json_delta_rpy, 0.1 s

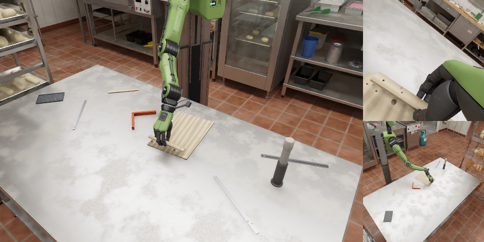R 548 -542 45, 4 -1 -100, 54 -84 4, 18, tips 16 30 125, 24 63 126, 7 62 126, -10 41 61. Base. Camera 1396 -943 845, -70 40 -59, 50 87 0

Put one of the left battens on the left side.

{"arm": {"position": {"x": 0.0, "y": 0.0, "z": -2.5}, "grip": 0.03}}
